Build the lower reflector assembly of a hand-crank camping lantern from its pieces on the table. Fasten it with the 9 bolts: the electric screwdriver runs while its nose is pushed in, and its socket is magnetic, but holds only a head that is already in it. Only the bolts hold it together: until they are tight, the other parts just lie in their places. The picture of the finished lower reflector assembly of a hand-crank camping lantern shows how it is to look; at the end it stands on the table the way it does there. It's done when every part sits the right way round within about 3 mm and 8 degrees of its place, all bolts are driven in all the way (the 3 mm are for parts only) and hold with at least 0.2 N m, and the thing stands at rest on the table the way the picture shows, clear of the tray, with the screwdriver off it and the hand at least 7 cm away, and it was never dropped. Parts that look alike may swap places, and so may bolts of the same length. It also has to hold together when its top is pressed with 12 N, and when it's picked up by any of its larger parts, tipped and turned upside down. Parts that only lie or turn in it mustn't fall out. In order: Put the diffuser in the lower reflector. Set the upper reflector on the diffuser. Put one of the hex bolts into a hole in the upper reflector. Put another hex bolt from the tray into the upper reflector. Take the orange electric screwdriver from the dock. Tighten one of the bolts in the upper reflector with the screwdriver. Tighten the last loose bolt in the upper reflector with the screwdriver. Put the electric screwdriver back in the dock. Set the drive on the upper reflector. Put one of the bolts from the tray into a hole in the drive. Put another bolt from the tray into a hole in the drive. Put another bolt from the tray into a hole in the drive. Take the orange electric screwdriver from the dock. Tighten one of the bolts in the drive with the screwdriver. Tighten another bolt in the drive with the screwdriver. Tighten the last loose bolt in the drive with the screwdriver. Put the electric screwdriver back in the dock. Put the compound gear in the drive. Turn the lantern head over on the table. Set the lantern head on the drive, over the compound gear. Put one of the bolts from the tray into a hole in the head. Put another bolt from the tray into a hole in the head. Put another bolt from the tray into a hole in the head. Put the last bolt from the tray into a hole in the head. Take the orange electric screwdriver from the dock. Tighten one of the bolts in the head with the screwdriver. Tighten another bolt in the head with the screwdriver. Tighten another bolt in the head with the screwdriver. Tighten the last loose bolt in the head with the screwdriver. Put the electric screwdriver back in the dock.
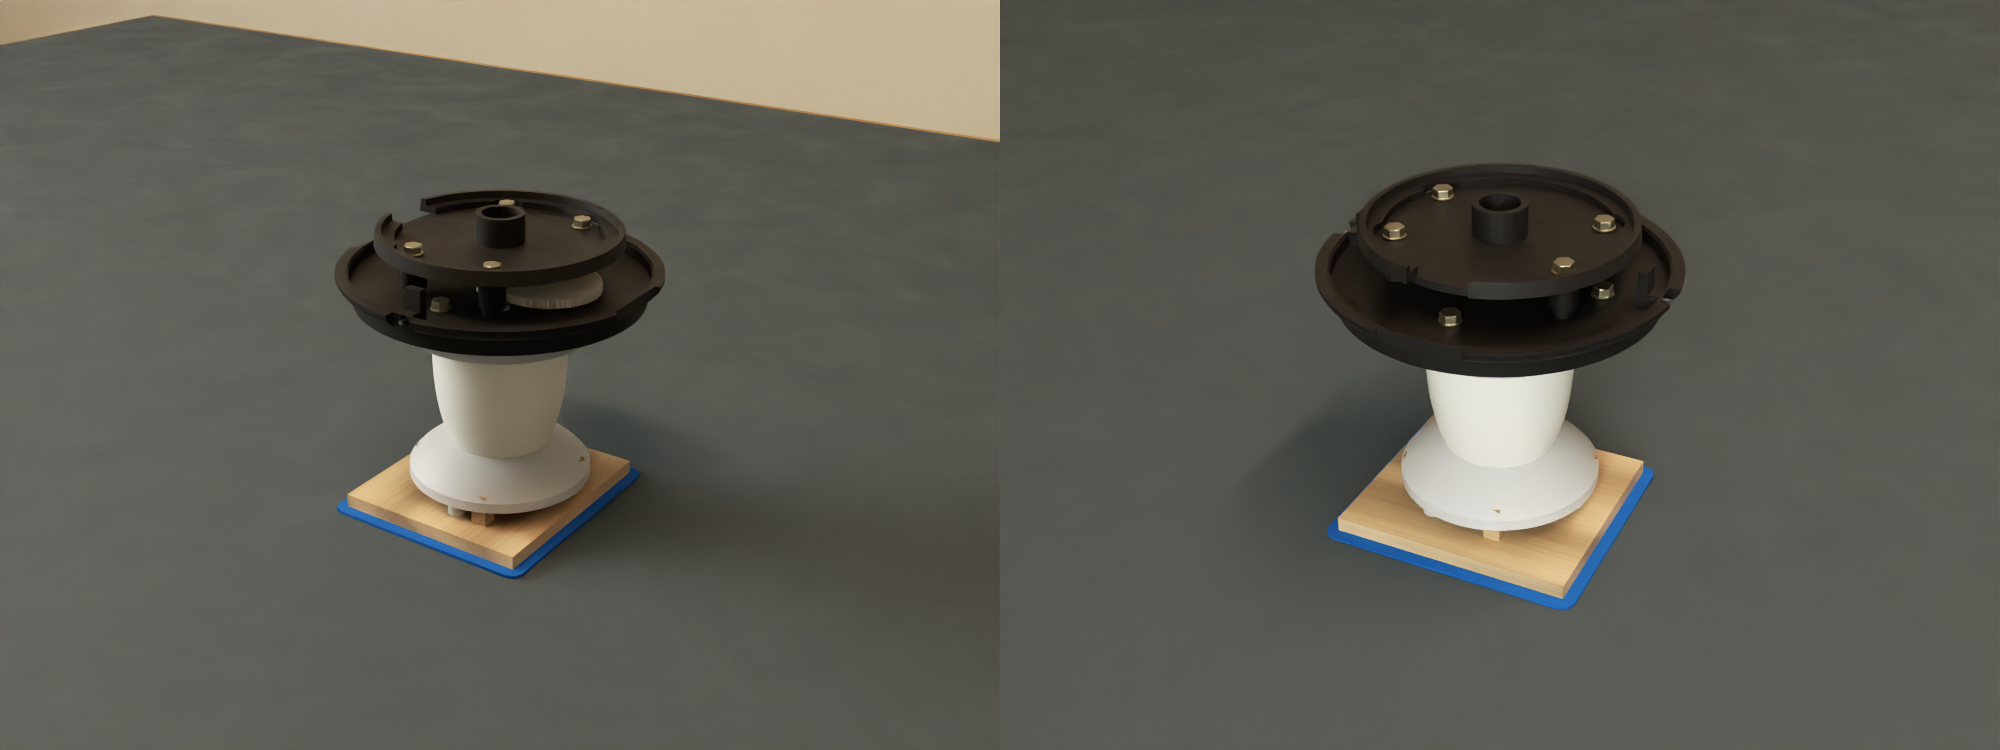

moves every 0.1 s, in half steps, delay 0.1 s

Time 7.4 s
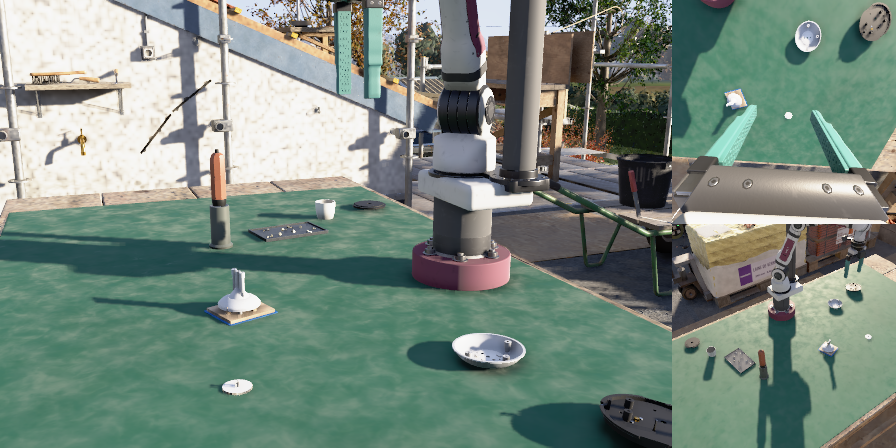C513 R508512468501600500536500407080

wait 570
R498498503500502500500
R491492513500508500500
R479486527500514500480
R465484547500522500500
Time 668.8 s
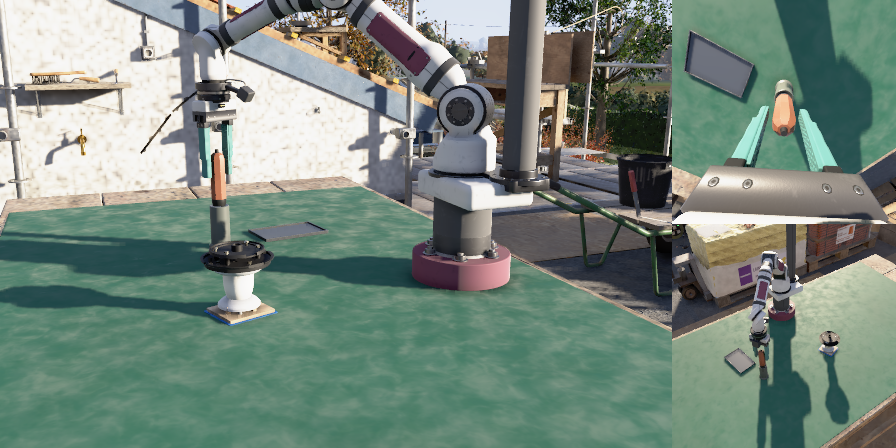C513 R440559599500600500440500420044

R500512500
R502524501
R502536501
R501536498
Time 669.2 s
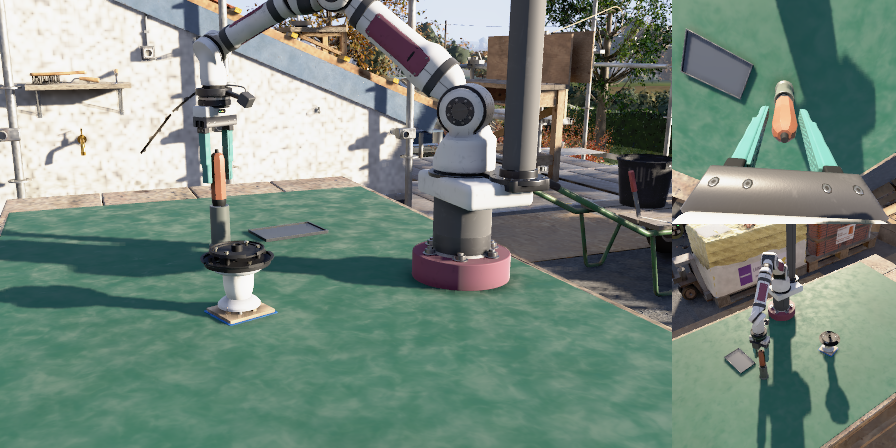C513 R440564599500600500440500420044

R501530498
R500520500
R500510500
R500504500
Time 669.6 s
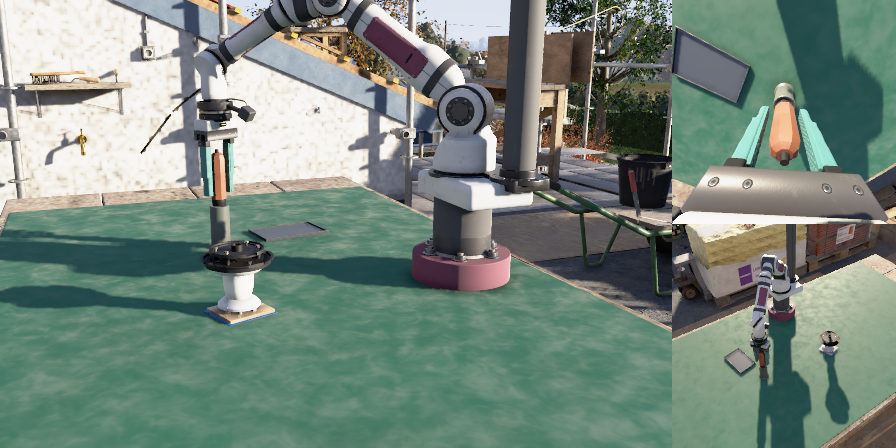C513 R440568599500600501440500420044

hold
hold
R500500500500500500460
R500500500500500500460
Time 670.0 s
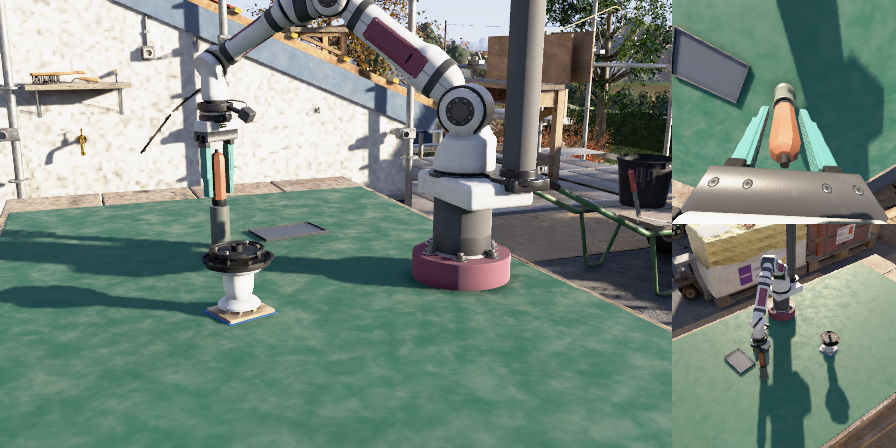C513 R440569599500600501440500420040

R500500500500500500460
hold
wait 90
R500496500
R500488500
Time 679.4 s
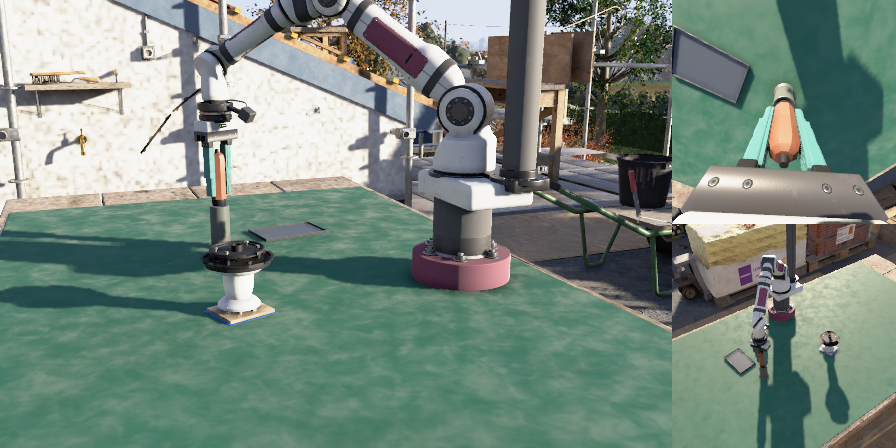C513 R440569599500600500440500420029

R500472500
R500452500
R499436497
R501424496
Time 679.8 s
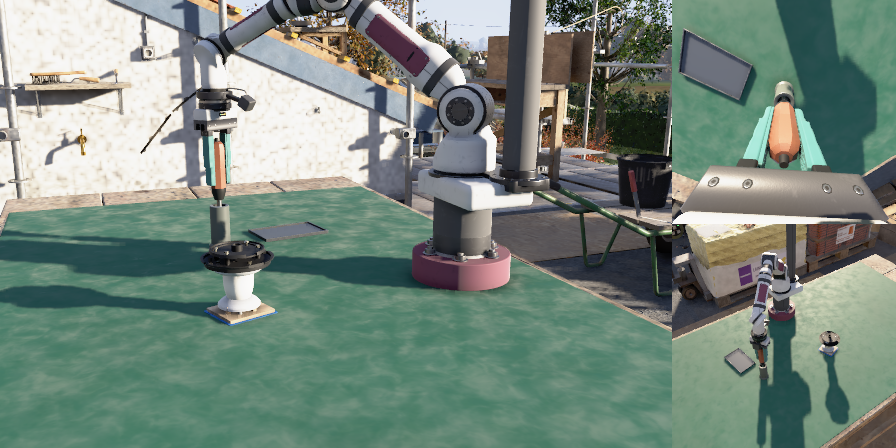C513 R440560599500600501440500420029

R504420488500498500500
R508426474500494500500
R512436455498490499500
R518450432498486499500
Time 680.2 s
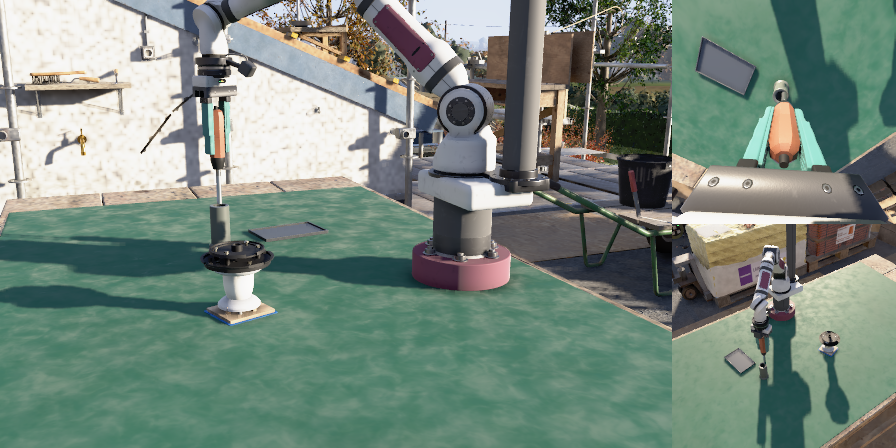C513 R442544593500600501443500418029

R524464412498484499500
R530476404498484499500
R529482401498482499500
R532484398498482499500
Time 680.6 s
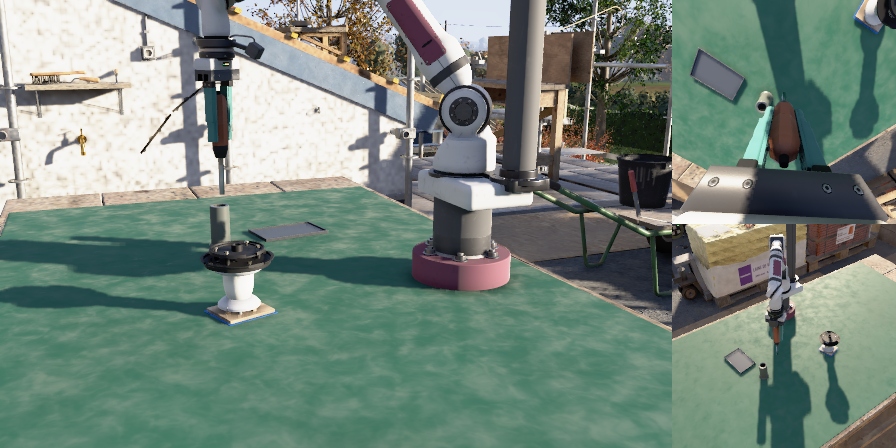C513 R447538574499600501453500412029

R532486398498484499500
R532490398498484499500
R533492399498484499500
R533492399498484499500
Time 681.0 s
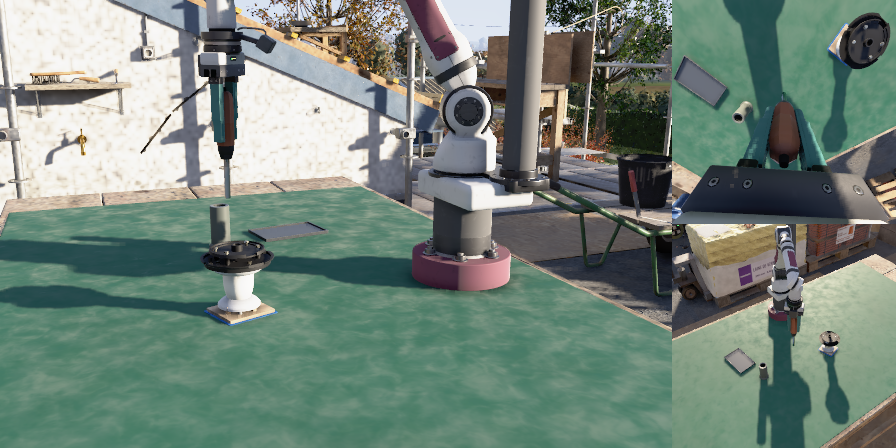C513 R454536553499600501464501407029

R533494399497484498500
R530500399497482498500
R530504399498482499500
R529508401498484499500
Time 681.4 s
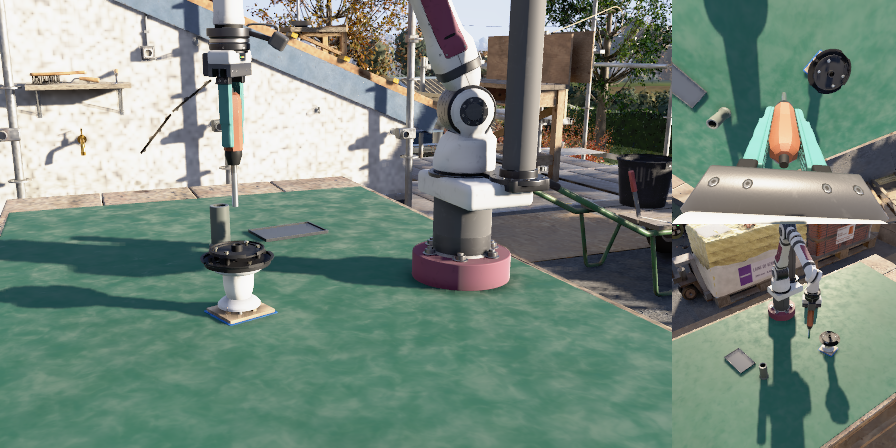C513 R460536532500600501476501403029

R528514410497484498500
R522518425496486499500
R517518446497488501500
R510516468
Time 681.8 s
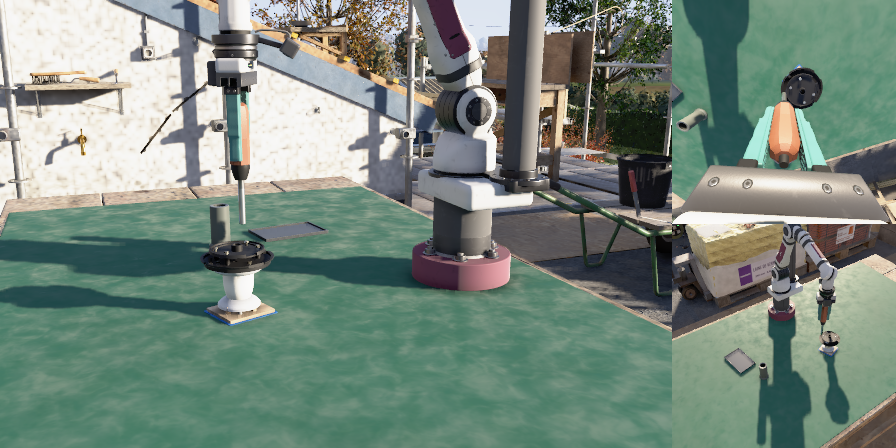C513 R465539516500600500486500401029

R505510486498496499500
R501504496
hold
hold
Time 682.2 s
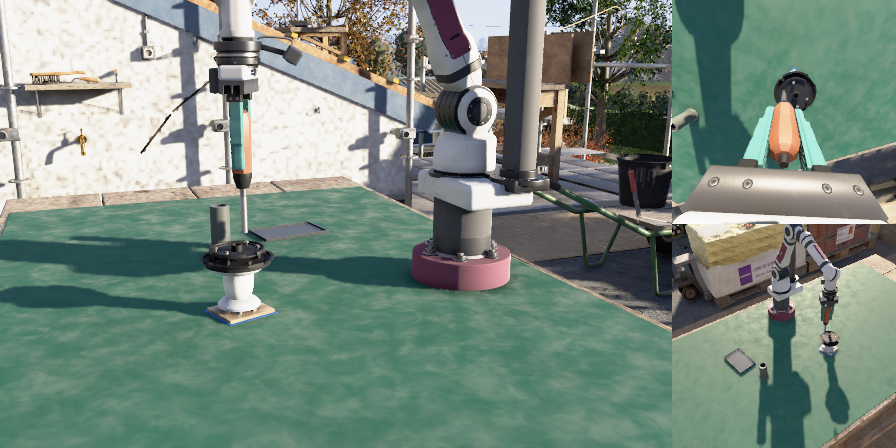C513 R466541514500600500488500401029

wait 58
R500500500
R501502498
R501504498
R503504499
R502504501
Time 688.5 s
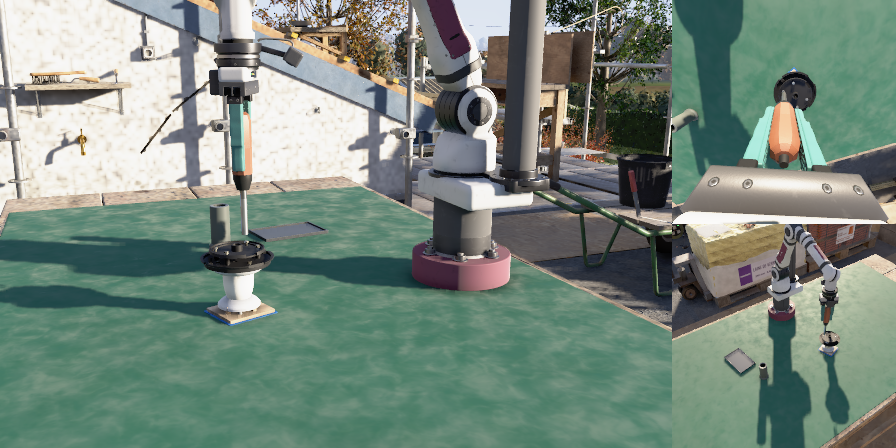C513 R466542514500600500488500401029

R500504500502500501500
R500506500
R503506499
R503504499
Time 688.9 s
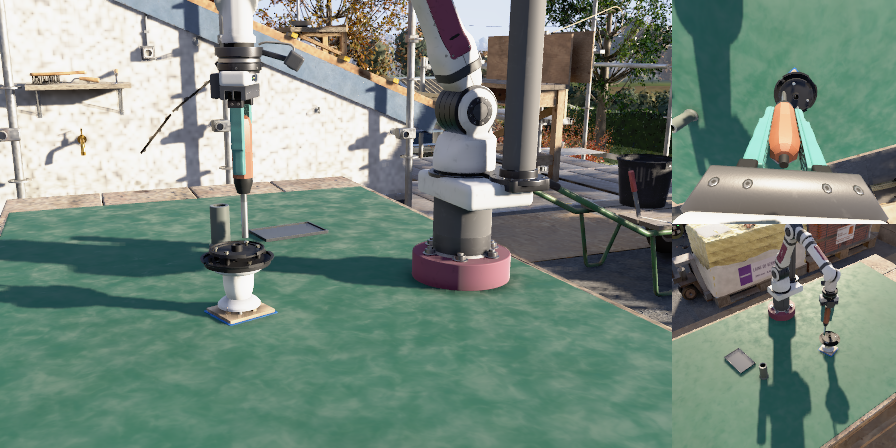C513 R466543514500600500488500401029

R500502500
hold
R500502500
hold
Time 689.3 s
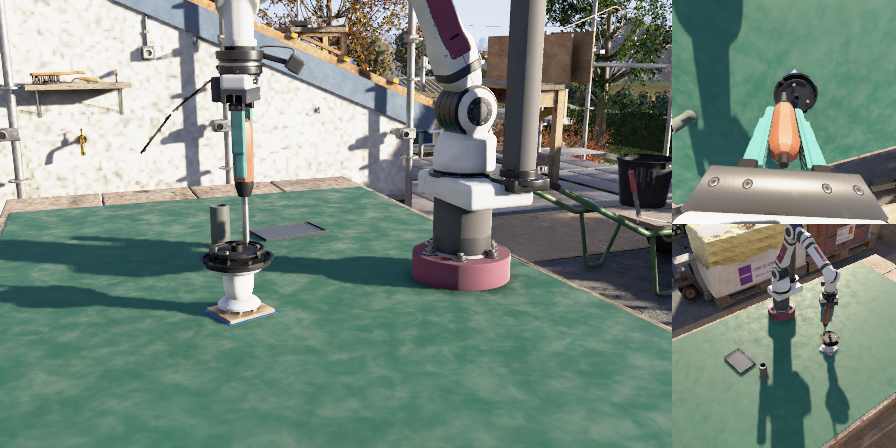C513 R466544514500600500488500401029

hold
hold
R499498502497500501500
hold
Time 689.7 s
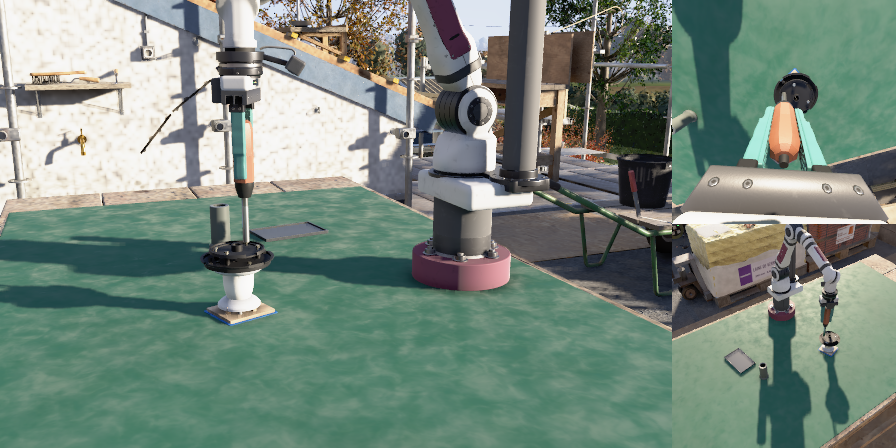C513 R466544514500600500488500401029

R499498502498500499500
R499498502498500499500
R501500503496500499500
R501500503
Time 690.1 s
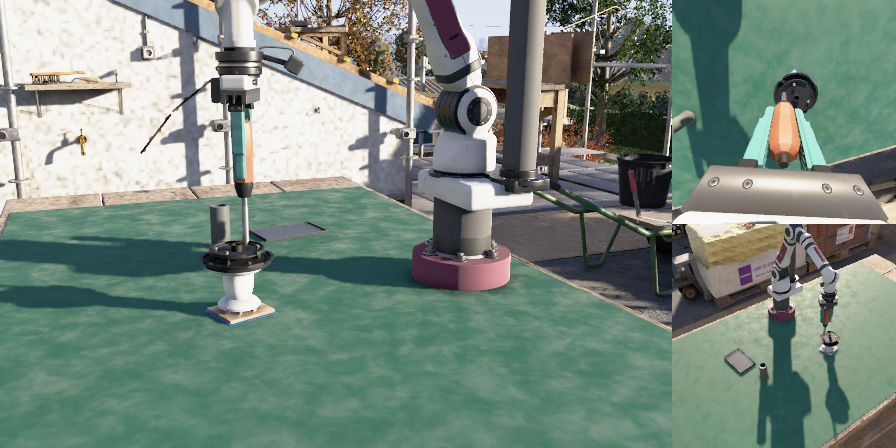C513 R466544515500600498488499401029

hold
hold
hold
hold
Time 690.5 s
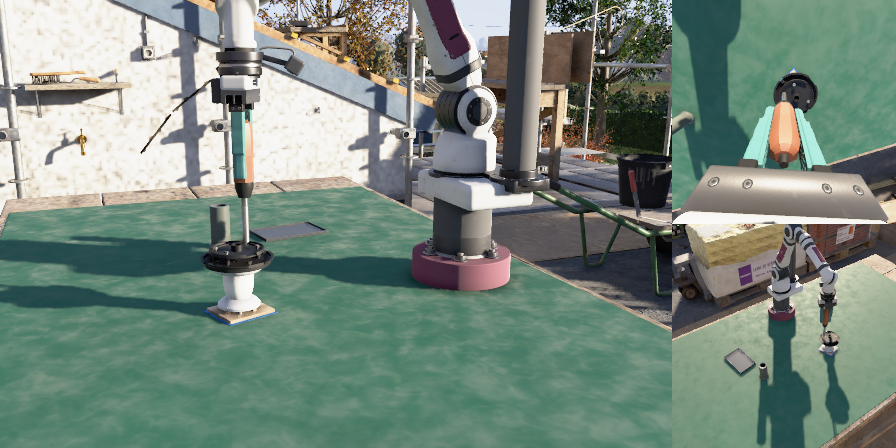C513 R466544515500600497488498401029

hold
hold
hold
hold
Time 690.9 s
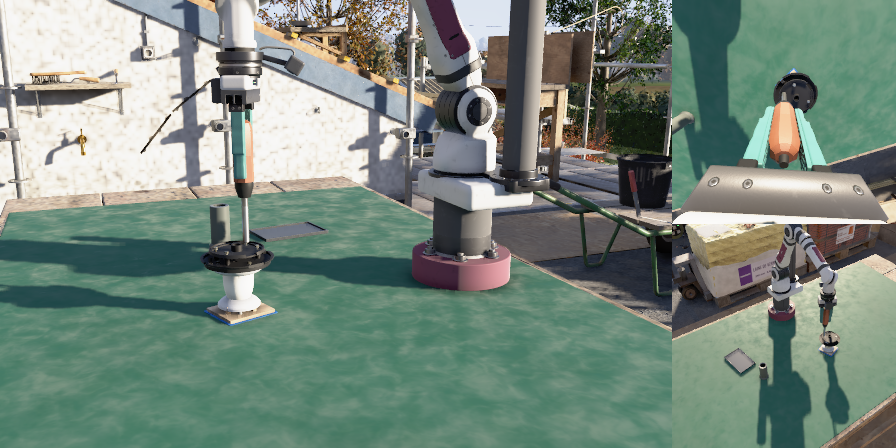C513 R466544515500600497488498401029

hold
hold
hold
hold
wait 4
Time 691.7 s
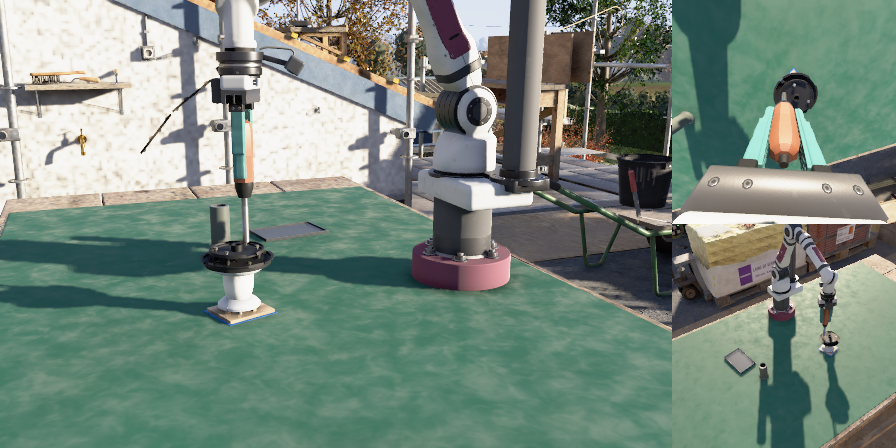C513 R466544515500600497488498401029

hold
hold
hold
hold
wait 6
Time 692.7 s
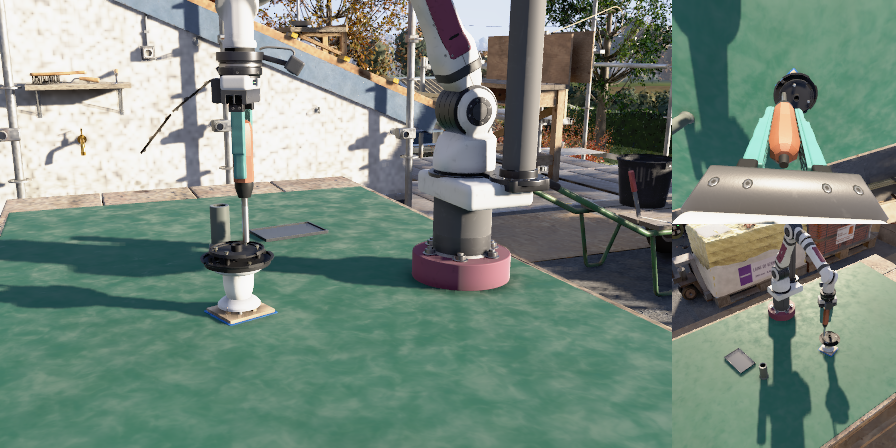C513 R466544515500600497488498401029

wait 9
R500500500
R501504498502500501500
R499508497504500501500
R499510497
R499508497504500501500
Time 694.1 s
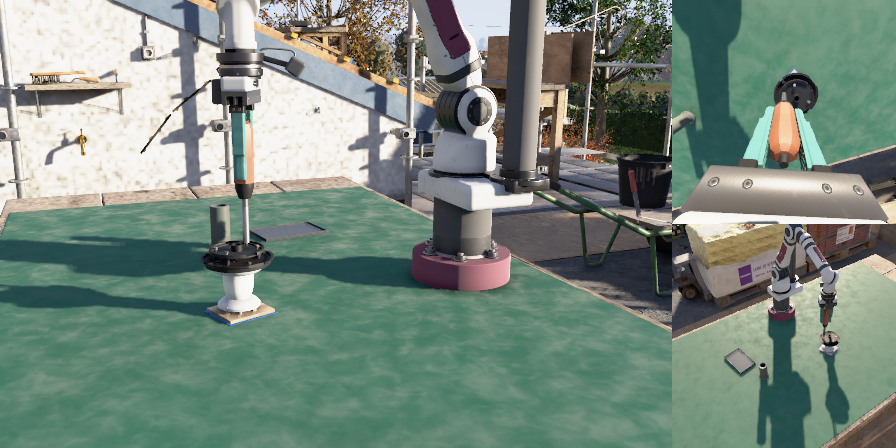C513 R466545514500600499488499401029

R501506496
R501506496504500501500
hold
R500508500
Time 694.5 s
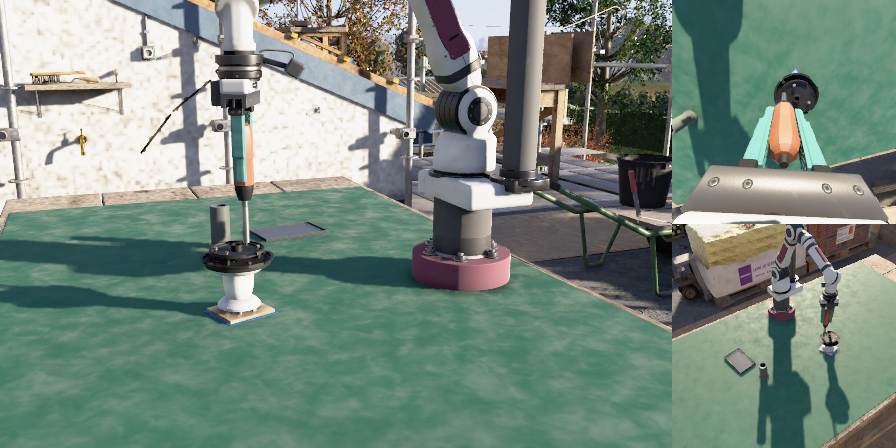C513 R466545514500600502488502401029

hold
hold
hold
hold
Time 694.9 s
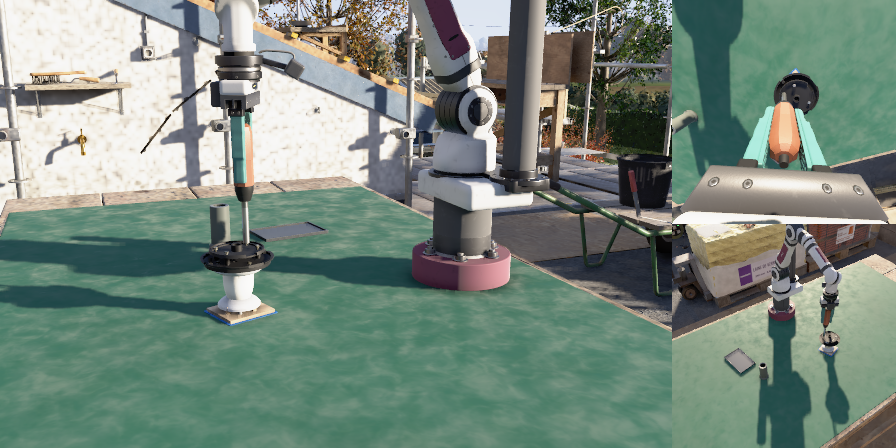C513 R466546514500600502488502401029

hold
hold
hold
hold
